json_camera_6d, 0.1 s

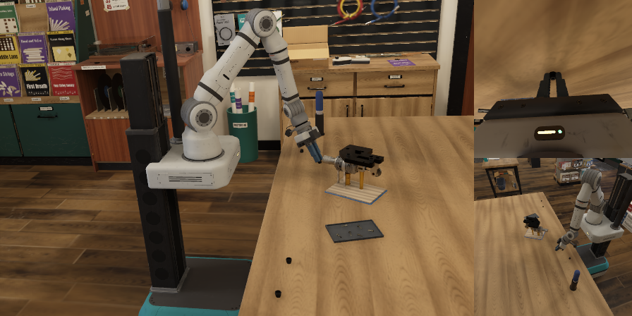R 328 1 1901, 44 90 2, 65 -33 69, 11. Base. Camera 758, -7 -92 -38
{"arm": {"position": [0.328, 0.001, 1.901], "rotation": [-0.623, 0.292, 0.726, 0.645, -0.333, 0.688], "gripper": 0.011}, "base": [0.000, 0.000, 0.000]}

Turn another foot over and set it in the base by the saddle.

{"arm": {"position": [0.329, 0.000, 1.900], "rotation": [-0.624, 0.292, 0.725, 0.645, -0.332, 0.688], "gripper": 0.000}, "base": [0.000, 0.000, 0.000]}
